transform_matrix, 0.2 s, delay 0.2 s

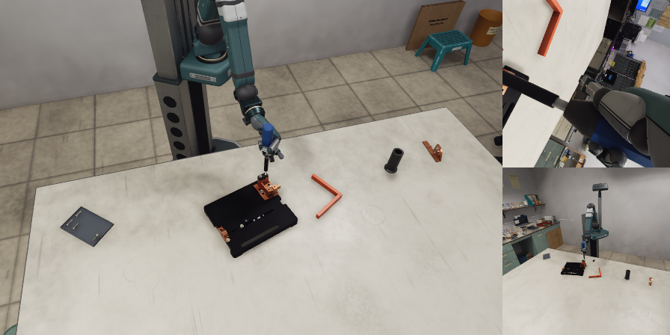R 410 -478 204, -1 -92 -40, 100 -1 1, 0, tips 65 96 79, 21 34 82, 5 28 67. Base. Camera 589 -1201 1047, -18 62 -76, 96 29 0
matrix: 0.012 1.000 -0.007 0.410 0.403 -0.011 -0.915 -0.478 -0.915 0.008 -0.403 0.204; gripper: 0.000; thumb: 0.065 0.096 0.079; index: 0.021 0.034 0.082; middle: 0.005 0.028 0.067
base: 0.000 0.000 0.000

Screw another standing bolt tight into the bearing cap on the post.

matrix: 0.012 1.000 -0.007 0.410 0.408 -0.011 -0.913 -0.477 -0.913 0.008 -0.408 0.197; thumb: 0.065 0.095 0.080; index: 0.021 0.033 0.072; middle: 0.005 0.032 0.058
